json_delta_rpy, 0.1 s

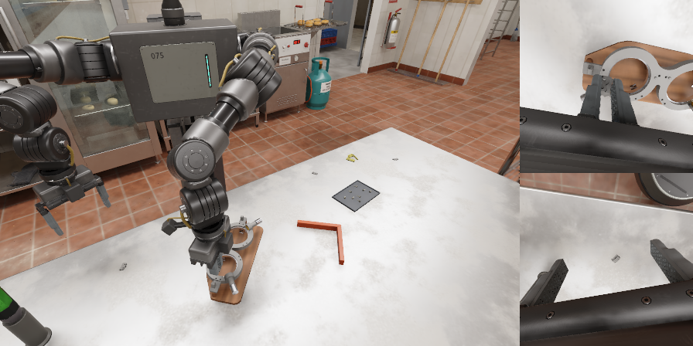R 431 -300 151, 0 0 -100, -62 78 0, 110. L 619 7 87, -1 0 -100, -87 50 1, 14. Base. Camera 1024 20 642, -78 19 -59, 25 97 -2

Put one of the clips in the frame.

{"left": {"position": {"x": -0.1, "y": -0.4, "z": -1.6}, "grip": 0.10}}
